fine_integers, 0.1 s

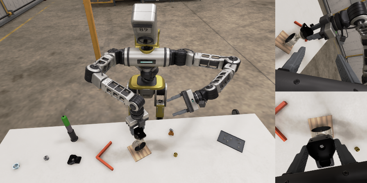R 492 -34 203, 0 -1 -100, -61 79 0, 58. L 424 144 319, 21 -91 -35, -54 -41 74, 70. Base. Camera 1024 25 944, -75 -7 -65, -7 100 -3
49209,-3419,20318,10184,-29673,98,5833,42445,14396,31915,19271,-4266,5830,7011,0,0,0

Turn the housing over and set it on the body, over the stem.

49158,-3503,20215,10164,-29671,91,4831,42454,14390,31909,19272,-4266,5829,7063,0,3,-1
